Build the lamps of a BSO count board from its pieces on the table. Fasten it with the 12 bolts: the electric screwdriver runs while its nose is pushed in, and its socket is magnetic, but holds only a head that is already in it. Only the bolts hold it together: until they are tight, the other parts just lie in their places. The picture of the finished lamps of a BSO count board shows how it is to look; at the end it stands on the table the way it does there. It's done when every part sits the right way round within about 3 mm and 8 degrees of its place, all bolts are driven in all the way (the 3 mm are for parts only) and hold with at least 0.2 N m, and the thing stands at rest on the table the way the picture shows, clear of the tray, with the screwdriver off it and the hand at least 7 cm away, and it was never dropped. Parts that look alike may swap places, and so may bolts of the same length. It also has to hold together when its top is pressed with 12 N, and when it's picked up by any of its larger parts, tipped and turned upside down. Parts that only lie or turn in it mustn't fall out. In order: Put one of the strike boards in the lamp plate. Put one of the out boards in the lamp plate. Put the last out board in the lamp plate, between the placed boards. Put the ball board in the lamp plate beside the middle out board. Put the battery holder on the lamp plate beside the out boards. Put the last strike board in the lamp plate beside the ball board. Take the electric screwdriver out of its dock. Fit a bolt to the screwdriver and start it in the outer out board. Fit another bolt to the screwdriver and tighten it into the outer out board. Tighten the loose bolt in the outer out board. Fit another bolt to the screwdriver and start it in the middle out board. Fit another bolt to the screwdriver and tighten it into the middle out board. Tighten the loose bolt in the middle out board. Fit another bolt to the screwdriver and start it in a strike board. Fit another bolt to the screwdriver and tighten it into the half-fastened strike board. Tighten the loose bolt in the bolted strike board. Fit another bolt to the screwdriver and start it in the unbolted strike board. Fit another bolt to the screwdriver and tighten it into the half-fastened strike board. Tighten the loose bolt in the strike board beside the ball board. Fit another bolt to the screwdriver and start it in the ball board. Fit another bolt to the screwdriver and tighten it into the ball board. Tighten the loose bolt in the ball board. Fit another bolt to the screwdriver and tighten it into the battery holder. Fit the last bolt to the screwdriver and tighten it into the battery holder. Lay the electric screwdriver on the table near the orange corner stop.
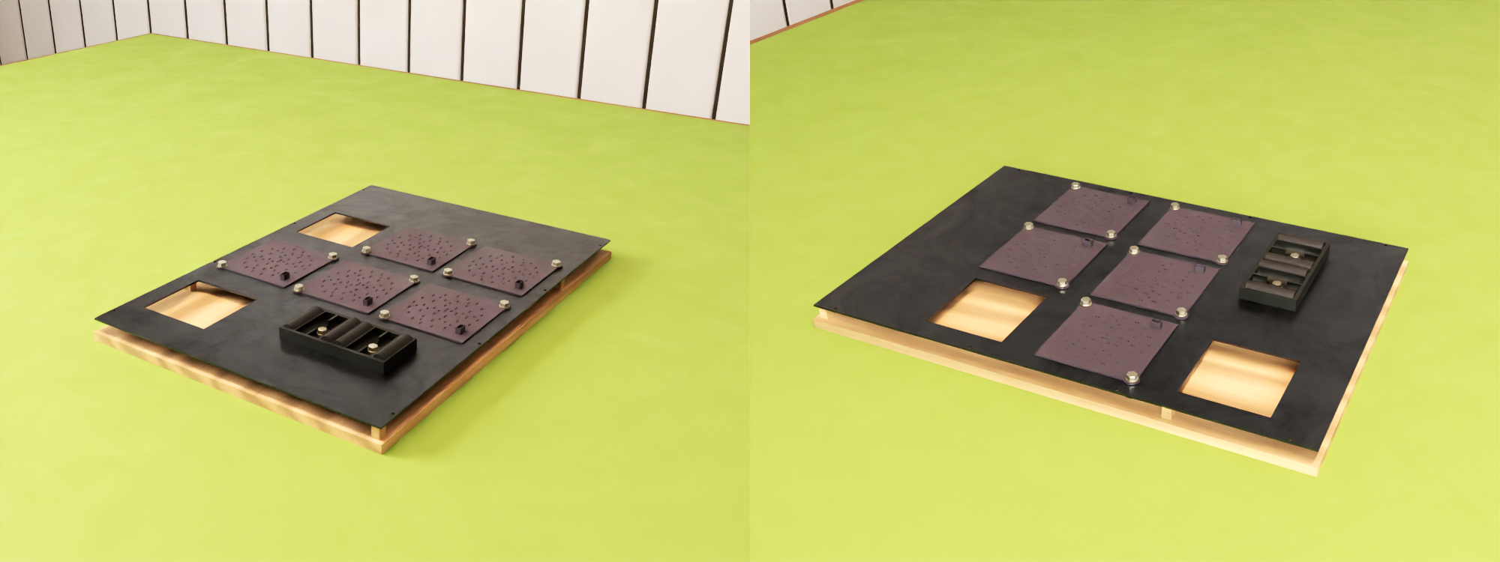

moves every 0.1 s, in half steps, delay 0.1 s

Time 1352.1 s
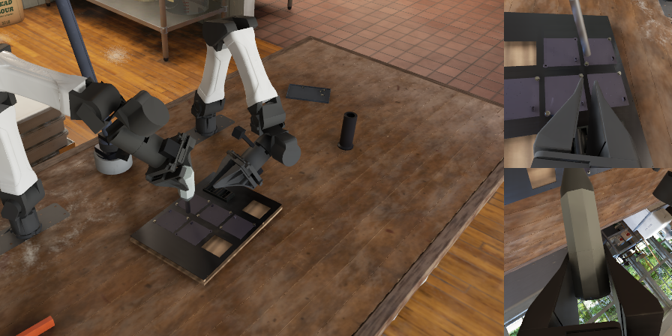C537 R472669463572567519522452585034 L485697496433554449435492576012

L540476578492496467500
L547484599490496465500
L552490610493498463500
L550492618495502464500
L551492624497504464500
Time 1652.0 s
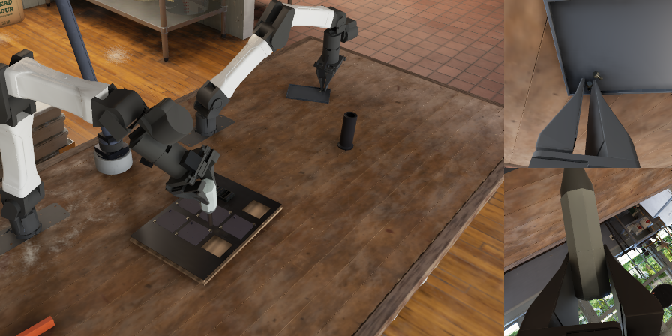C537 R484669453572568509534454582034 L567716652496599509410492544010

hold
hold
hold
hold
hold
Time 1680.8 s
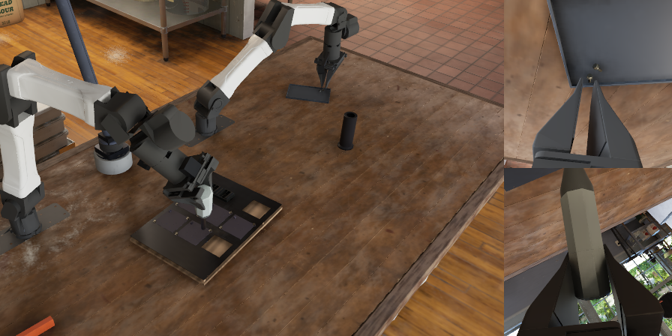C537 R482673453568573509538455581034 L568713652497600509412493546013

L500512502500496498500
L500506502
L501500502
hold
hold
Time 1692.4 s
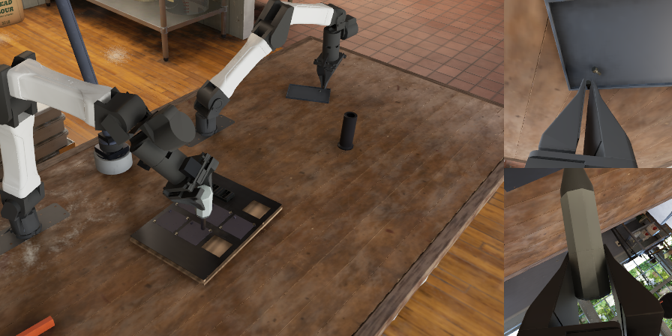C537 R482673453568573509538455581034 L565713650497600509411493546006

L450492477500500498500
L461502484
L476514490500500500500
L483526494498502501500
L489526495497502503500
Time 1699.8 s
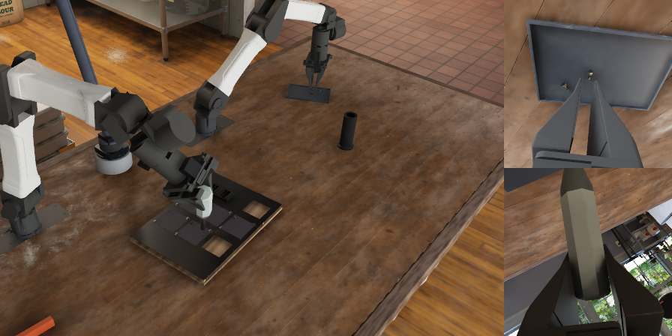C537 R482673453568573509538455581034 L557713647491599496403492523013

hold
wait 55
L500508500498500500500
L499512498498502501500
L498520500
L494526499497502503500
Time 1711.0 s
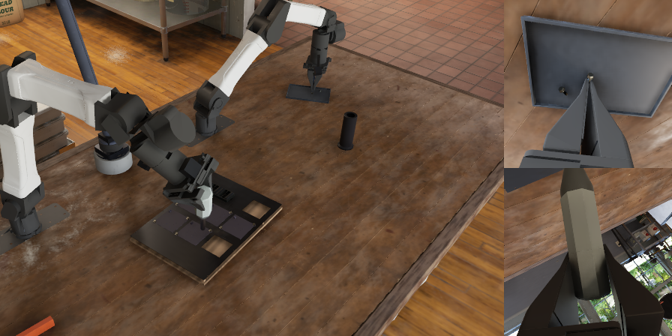C537 R482673453568573509538455581034 L558716647490599496403491524002

hold
hold
hold
hold
hold
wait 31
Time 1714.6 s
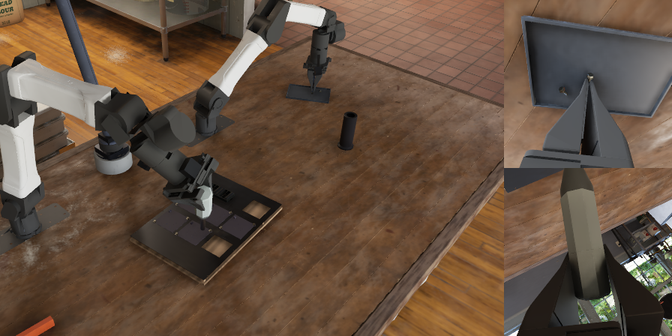C537 R482673453568573509538455581034 L558716647490599496403491524002

hold
hold
hold
hold
hold
hold
R519460499
R521452499
R521446499498498483500
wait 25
R522446504497496481500 L498506500496500501500
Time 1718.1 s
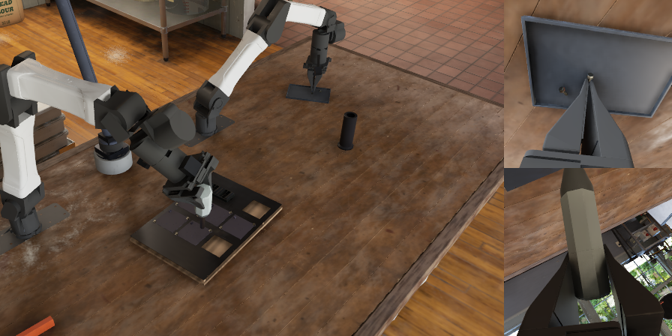C537 R482672453568573509538455581034 L558716647490599496403491524002

R520432511496492476500 L500494500496502501500
R517416521490488473500 L503476488492504498500
R516402535485484469500 L505456470491508494500
R516390558480480464500 L502448445485512492500
R517384579478476457500 L498444417482514491500
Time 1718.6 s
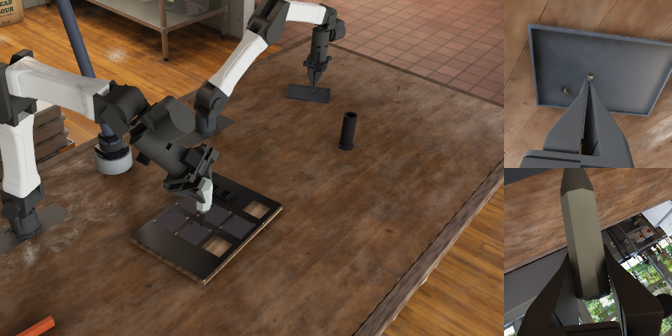C537 R482668457570571510530459586034 L558712643491599490404494528002

R518380598479474453500 L492444393477516494500
R520384608479472451500 L484452376474514497500
R519390612481472452500 L480460369473514499500
R520396615481472452500 L473466365473514501500
R519398618484472450500 L471468365472514503500
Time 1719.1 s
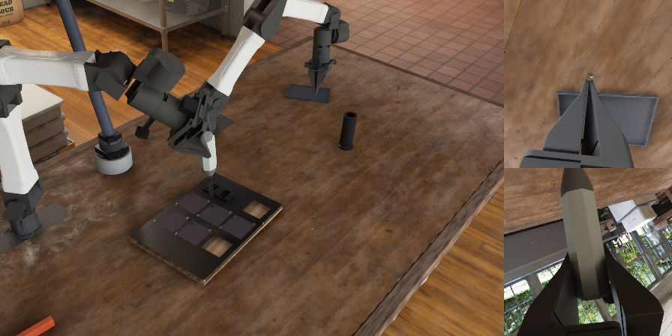C537 R483655479580558516505467594034 L556704619491596473407502538002

R521396621487472447500 L463468369472514505500
R518394624492472444500 L456470371471512507500
R517390626494474441500 L446472371470512511500
R514396621496476443500 L441472374472512513500
R515404609499480446500 L437474375473512516500
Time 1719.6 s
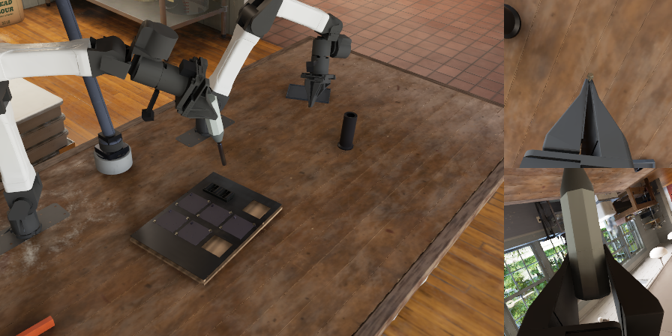C537 R484648504585544528480477595034 L547699592483588455411506546002

R517424587502484453500 L436476378473512516500
R522446561 L431478381475510518500
R523454539506494468500 L428480385474510520500
R523452522 L423484388476510521500
R525444515 L420488391476512521500
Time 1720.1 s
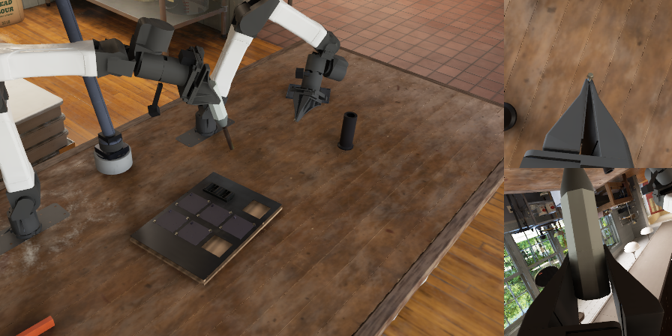C537 R485650516586538535471481594034 L534696567468575442415504552002

L416490392478512521500
L416494394480510522500
L411496397481510524500
L408498400481508524500
L402500405483510527500
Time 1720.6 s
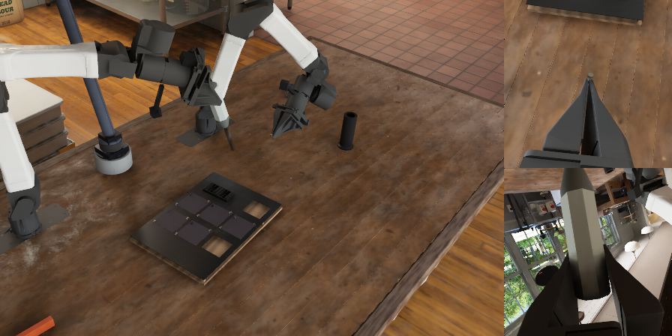C537 R485651517586538535471481594034 L516696545451559435419498559002

L402502413484510529500
L406506422488508530500
L421506437491506527500
L440506452495506521500
L463502468
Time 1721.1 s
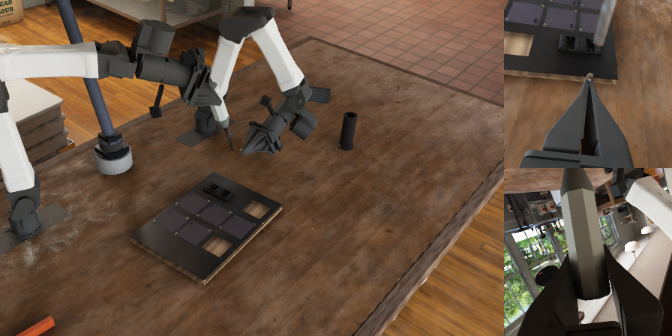C537 R485651517586538535471481594034 L499697530437543435425488565002

hold
L490504491
hold
L497500497
hold
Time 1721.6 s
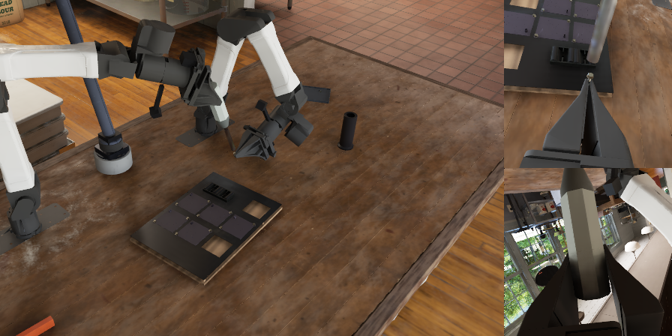C537 R485651517586538535471481594034 L496698528436541435426486565002

hold
hold
hold
hold
hold
hold
hold
hold
hold
hold
hold
hold
hold
hold
hold
hold
hold
hold
hold
hold
hold
hold
hold
hold
hold
hold
R521436507
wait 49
R519426507 L499496496499498504500
R516420504509500471500 L498492493
R514418503 L498488493497498505500
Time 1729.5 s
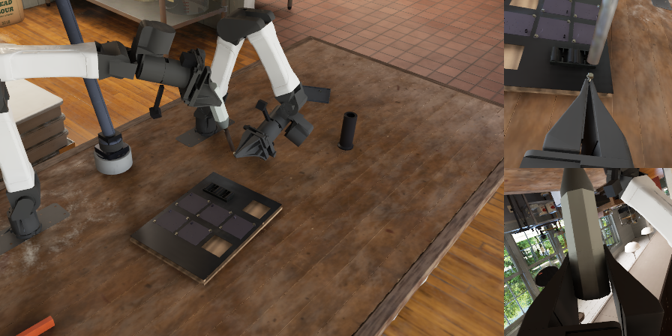C537 R485651516586538535471481594034 L496697527436540435425486565002

L496484493496498507500
L496482493496498509500
L496482491496498509500
L496484491496498507500
L498486491
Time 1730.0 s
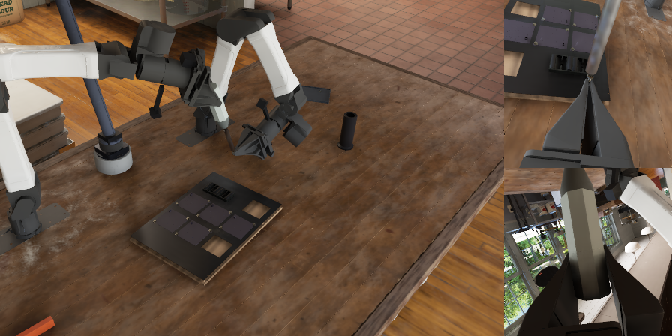C537 R485651516586538535471481594034 L495695526435536433425484564002

L498490493498500501500
R515420506 L500490494499502496500
R513422505509500473500 L499490496500502492500
R513426505 L499488496503504486500
R513432507508498475500 L501486496506504483500
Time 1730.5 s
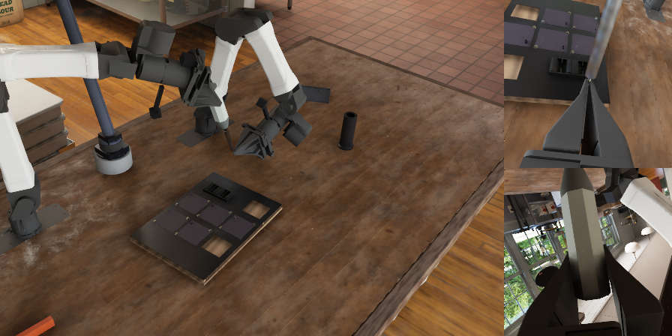C537 R485651516586538534471481594034 L495695526435539435426485565002

R513438505507498479500 L499482496509502482500
R511444507 L499482496508500485500
R510446509507498481500 L499480496507500489500
L499480496503498495500
R513444507507500479500 L499484496499498496500
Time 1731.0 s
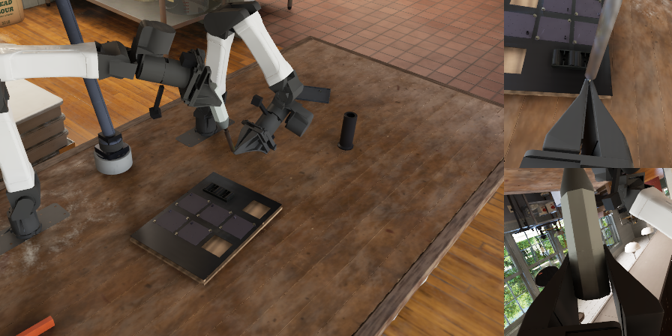C537 R485651516586538535471481594034 L495695527439551440426487566002

R513440505 L499486496497500497500
R513440505 L499488498498500500500
R513438507508498477500
R513438505
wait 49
L499490498498500501514
R513436505 L499490498498500501510
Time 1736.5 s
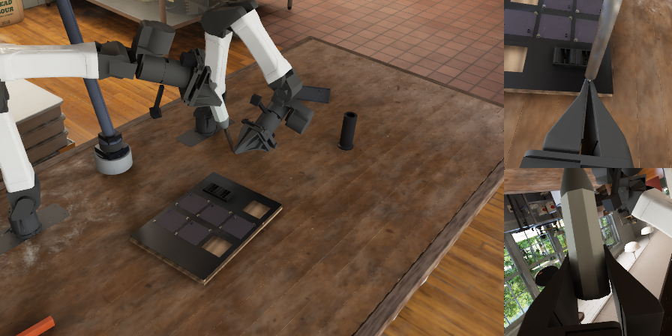C537 R485651516586538534471481594034 L495694527439553440425488566003

R515434506508500477500 L499492498
R515430506508500475500 L499494498
R516428504 L500496498
R515424506509500473500 L504498501500500500500
R517420504509500471500 L507500504
R514412502 L510500509
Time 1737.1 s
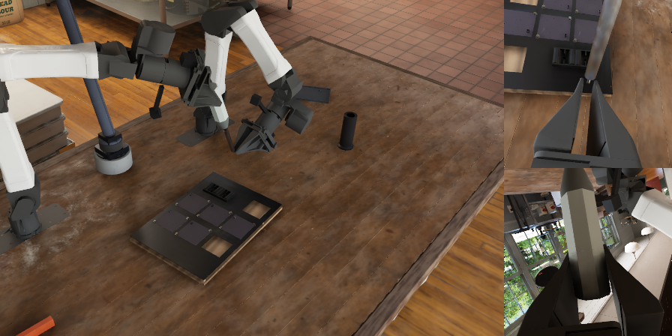C537 R485651516586538534471481594034 L495694527439552440425488565012

R512406501507500471500 L514502510
R513410499504498474500 L506508501499498504500
R516418496499498479500 L495514488499498506500
R516430494491496485500 L487520480496498507500
R516448494485496492500 L479522478
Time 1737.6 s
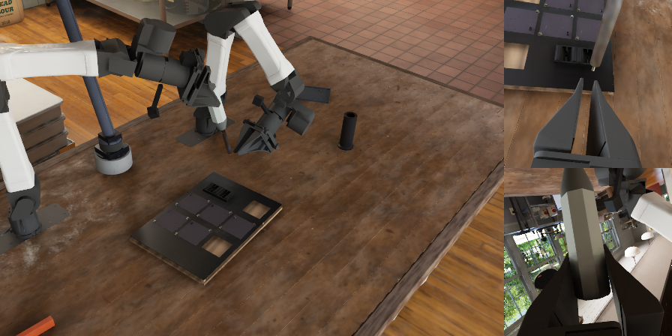C537 R484651515584543533470484594034 L496696526439551439425488565012

R516466496480494499500 L482518483
R515480498479492501500
R516486500482492499500
R516486502487492495500
R521484507492494490500
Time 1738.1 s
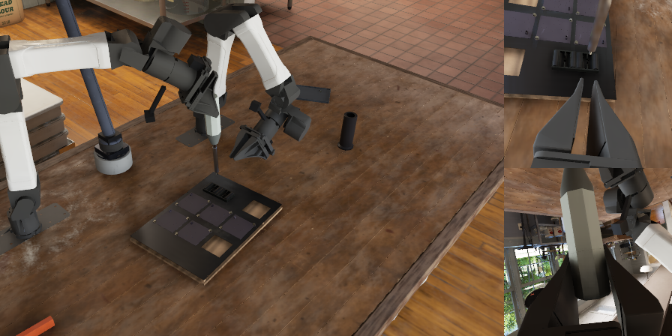C537 R482661513573562528466497594034 L494698524439550439425488565012

R526482511
R528474511503498480500
R529474509503498480500
hold
hold
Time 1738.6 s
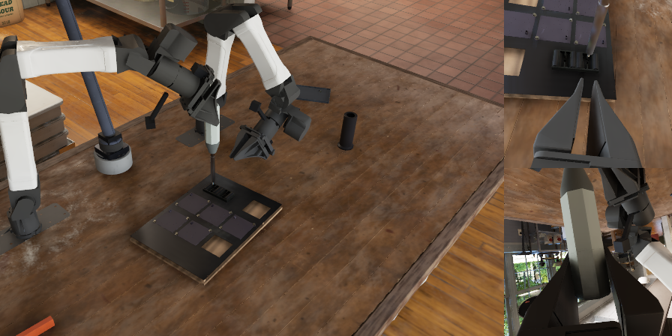C537 R483664513572564528465498594034 L494698524439550439425488565012

hold
hold
hold
hold
hold
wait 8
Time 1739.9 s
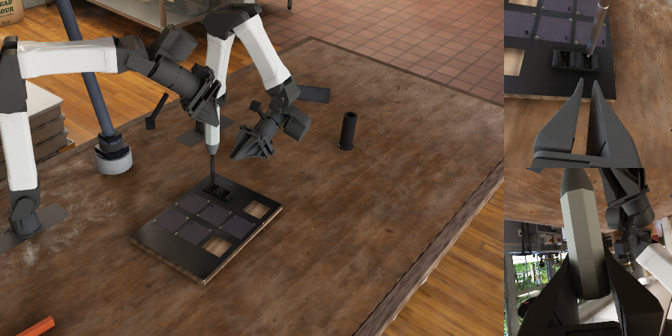C537 R483664513572564528465498594034 L494698524439550439425487565012

hold
hold
hold
hold
hold
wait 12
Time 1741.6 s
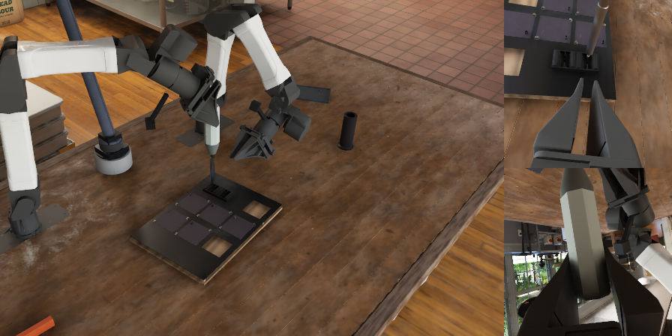C537 R483664513572564528465498594034 L494698524438550439425487565012

hold
hold
hold
hold
hold
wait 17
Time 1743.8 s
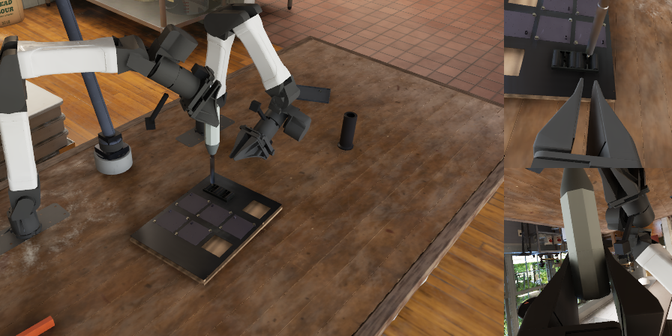C537 R483664513572564528465498594034 L494698524438550439425487565012

hold
hold
hold
hold
hold
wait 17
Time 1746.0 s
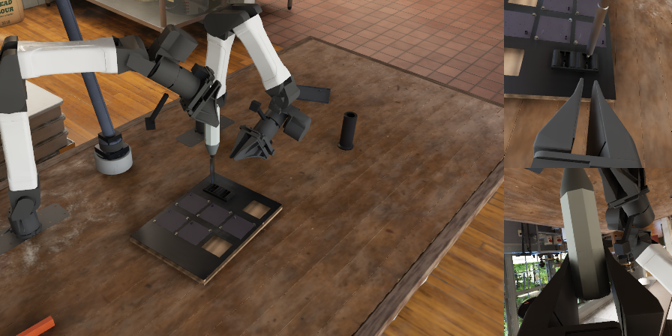C537 R483664513572564528465498594034 L494698524438550439425487565012

hold
hold
hold
hold
hold
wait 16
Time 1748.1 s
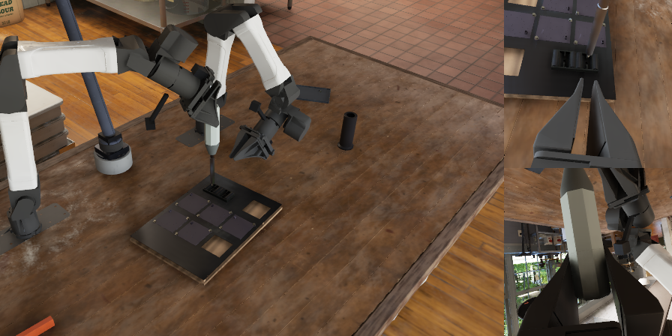C537 R483664513572564528465498594034 L494698524438550439425487565012

hold
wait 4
R525456508505500479500
R525452508506500477500
R523450508508500477500
R523452508
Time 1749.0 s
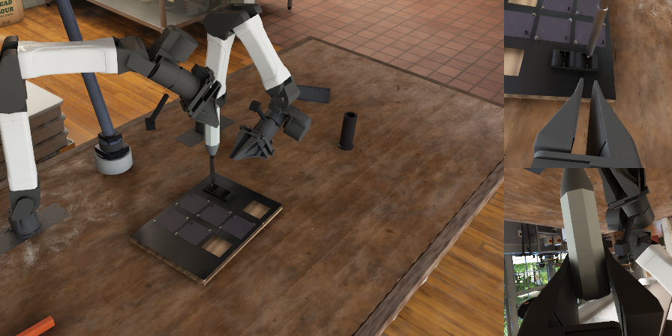C537 R483665513572564528465498594034 L494698524438550439425487565012

R523454508508502477500
R523456508508502477500
R525456508
R525454508508502477500
R525452508
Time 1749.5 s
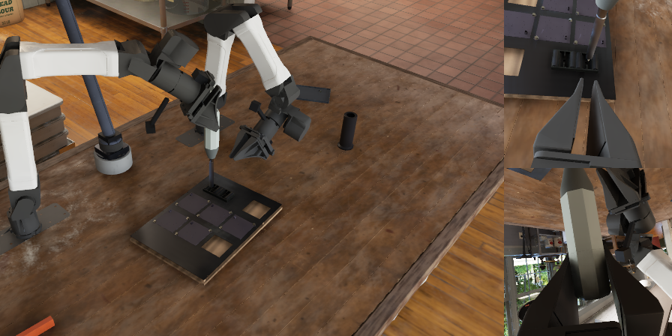C537 R483668513571565528465498594034 L494698524438550439425487565012

R527452509
R527454507
R525456506508500477500
R523456508
R523452508
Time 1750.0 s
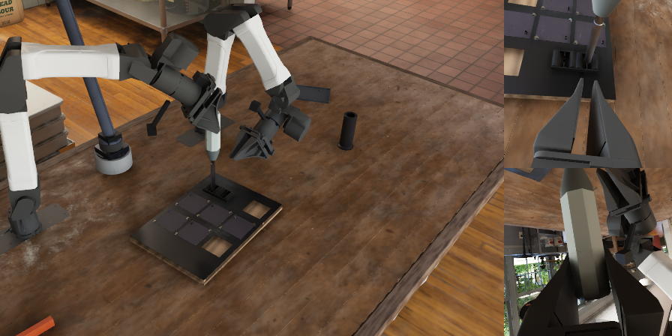C537 R483669513571564528466497594034 L494698524438550439425487565012

hold
hold
hold
hold
R523450508
hold
hold
hold
hold
hold
hold
hold
hold
hold
hold
hold
hold
hold
hold
hold
hold
hold
hold
hold
hold
hold
hold
hold
hold
hold
hold
hold
hold
hold
hold
hold
hold
hold
hold
hold
hold
hold
hold
hold
hold
hold
hold
hold
hold
hold
hold
hold
R521446505
R521446505505500479500
R519452505505500481500
R516458500504502483500
R514462502502502484500
R512466501502502486500
R513468497501502488500
R511468497
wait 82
R512466501
R514464502503500486500
hold
R514464503
R511466505
R511468505
R511468505505500489500
hold
hold
hold
hold
hold
hold
hold
hold
hold
hold
hold
hold
hold
hold
hold
hold
hold
hold
hold
hold
hold
hold
hold
hold
hold
hold
hold
hold
hold
hold
hold
hold
hold
hold
hold
hold
hold
hold
hold
hold
hold
hold
hold
hold
hold
hold
hold
hold
hold
hold
hold
hold
R509474504502500490500
R504488501501500494500
R497510495500500502500
R485538492495500511500
R472566487492502523500
R459594481489502534500
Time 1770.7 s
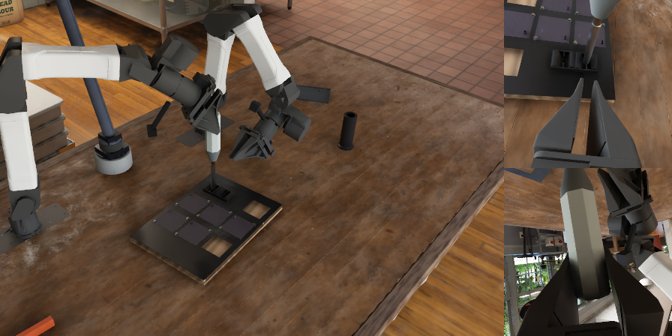C537 R483670512571565527466498594034 L494698524438550439425487565012

R444614477485502542500
R432630474483502549500
R426632473482502553500
R426634473
R427634471
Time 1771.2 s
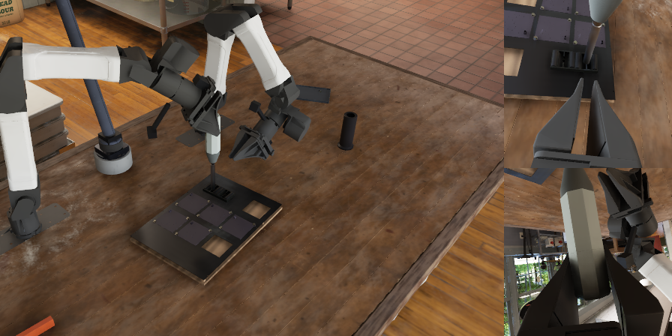C537 R483671512571565526466499594034 L494698524438550439425487565012

hold
hold
hold
R426632475
hold
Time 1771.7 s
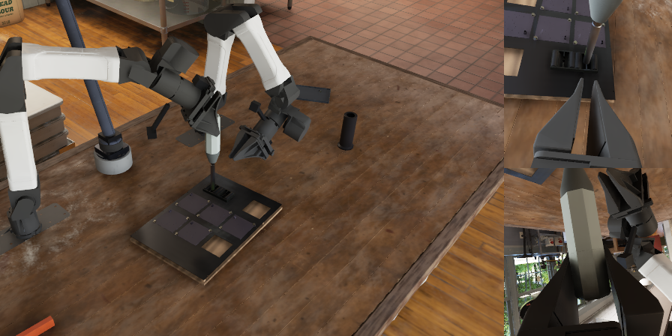C537 R483672512571565526466499594034 L494698524438550439425487565012

R428632473
hold
R426632475
hold
hold
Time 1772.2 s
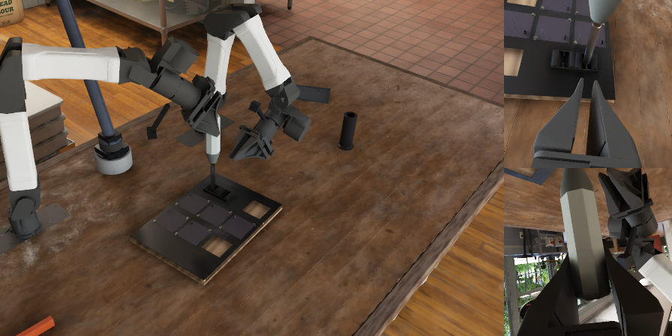C537 R483672512571565527466499594034 L494698524438550439425487565012

hold
hold
R428632473
hold
hold
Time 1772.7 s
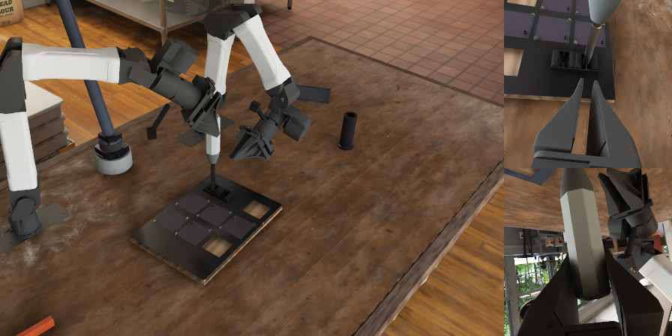C537 R483672512571565526466499594034 L494698524438550439425487565012

R426630475
hold
hold
hold
hold
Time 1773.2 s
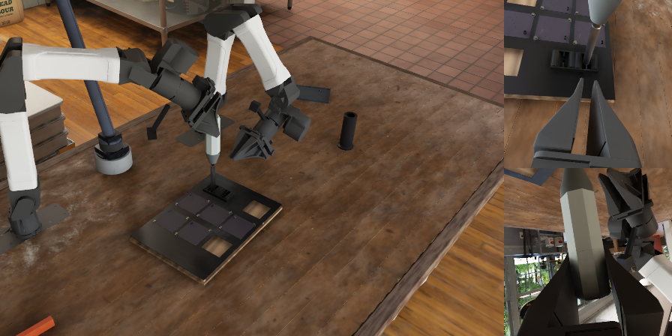C537 R483672512571565526466499594034 L494698524438550439425487565012

hold
hold
hold
hold
hold
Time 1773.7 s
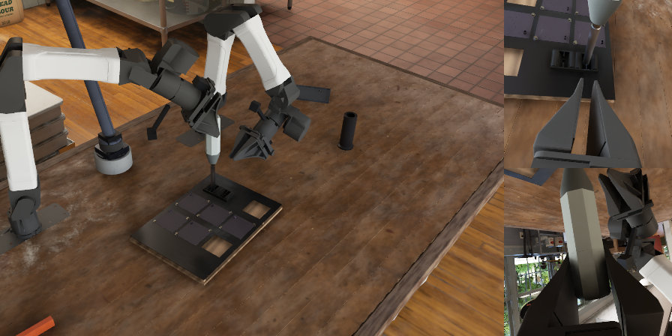C537 R483672512571565527466499594034 L494698524438550439425487565012

hold
hold
hold
hold
hold
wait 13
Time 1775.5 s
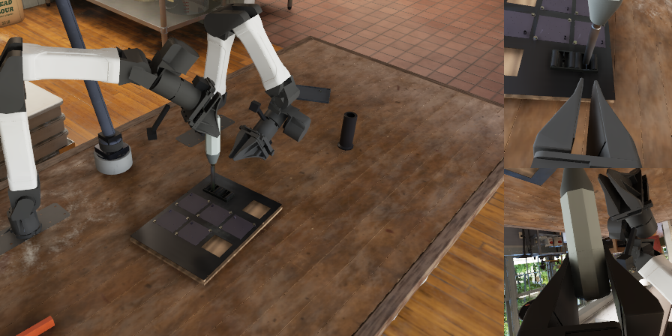C537 R483672512571565527466499594034 L494698524438550439425487565012

hold
hold
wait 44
R428626473
R432614474483502549500
R439600480485500544500
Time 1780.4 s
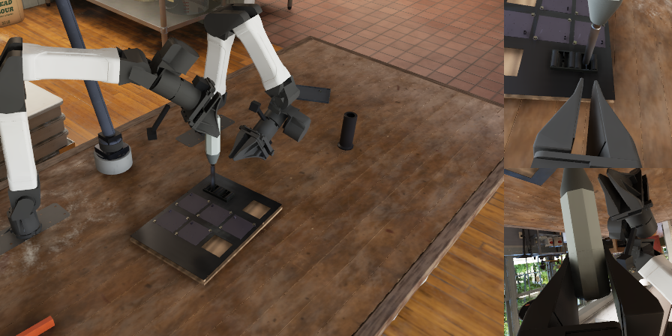C537 R483672512571565527466499594034 L494698524438550439425487565012

R453580484489500536500
R469558486493502527500
R485534488497502520500
R500516485504502516500
R512510476510502517500
